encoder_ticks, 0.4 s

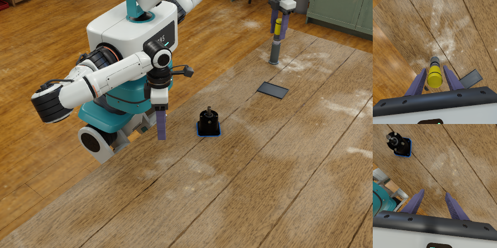R joints 130 68 -103 127 -63 100 29, 318 -273 177, 0 0 -100, 52 -85 0, 70. L joints 138 78 -126 83 -83 102 58, 406 552 149, 1 1 -100, 82 -57 0, 56. Torso joints 227. Base. Camera 850 -1059 982, -38 67 -64, 87 49 0
3526,2817,874,3498,1327,3184,2378,70,3617,2939,614,2990,1103,3205,2704,56,227,0,0,2048

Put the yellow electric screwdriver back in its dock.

3526,2817,874,3498,1327,3184,2377,70,3634,2919,637,2963,1110,3247,2696,56,227,0,0,2048
